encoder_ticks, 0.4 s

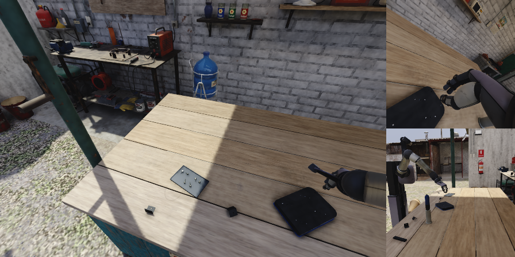R joints 143 30 4 105 -119 -27 122, 570 -285 160, 19 8 -98, 82 -56 11, 10, tips 13 27 104, 20 49 105, 5 50 105, -9 34 56. Torso joints 730. Base. Head 20 40. Camera 131 27 653, 72 26 -64, 34 -94 0
3677,2386,2093,3248,693,1744,3433,10,13,27,104,20,49,105,5,50,105,-9,34,56,730,0,0,2048,2275,2498

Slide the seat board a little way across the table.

3406,2323,2243,3053,650,1587,3655,8,13,29,105,20,50,106,5,50,106,-9,34,56,730,0,0,2048,2275,2498
